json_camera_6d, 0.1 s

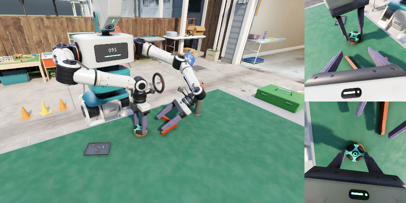R -68 142 875, -3 88 48, 55 41 -73, 73. L 53 115 886, -77 62 17, -19 -47 86, 103. Base. Camera 583, 2 -88 -48
{"right": {"position": [-0.068, 0.142, 0.875], "rotation": [0.834, -0.243, 0.495, 0.551, 0.411, -0.726], "gripper": 0.073}, "left": {"position": [0.053, 0.115, 0.886], "rotation": [-0.614, -0.624, -0.483, -0.194, -0.474, 0.859], "gripper": 0.103}, "base": [0.000, 0.000, 0.000]}

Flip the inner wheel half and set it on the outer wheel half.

{"right": {"position": [-0.068, 0.142, 0.875], "rotation": [0.838, -0.240, 0.490, 0.545, 0.413, -0.729], "gripper": 0.069}, "left": {"position": [0.053, 0.115, 0.886], "rotation": [-0.614, -0.625, -0.483, -0.194, -0.474, 0.859], "gripper": 0.103}, "base": [0.000, 0.000, 0.000]}
